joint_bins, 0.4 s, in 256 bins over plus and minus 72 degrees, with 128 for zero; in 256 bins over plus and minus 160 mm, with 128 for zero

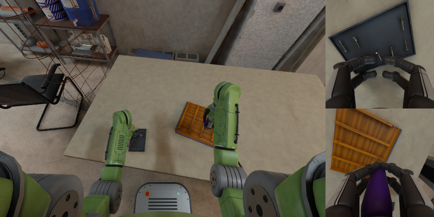R joints 8 -27 74 67 118 150 -70, 442 -247 924, -1 0 -100, -100 0 1, 0, tips 20 -7 143, 18 7 144, -18 12 145, -18 -18 146. L joints -1 -19 36 79 138 118 117, 422 200 765, 1 3 -100, -92 40 1, 11, tips 18 14 130, 18 -14 130, -18 -14 130, -18 14 130. Torso joints 740. Base. Head 0 56. Camera 104 0 1575, 56 0 -83, 0 -100 0

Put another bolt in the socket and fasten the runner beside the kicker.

128 128 128 128 128 128 128 1 128 128 128 128 128 128 128 128 128 128 128 128 128 129 126 127 129 126 129 23 128 128 128 128 128 128 128 128 128 128 128 128 128 128 128 128 128 128
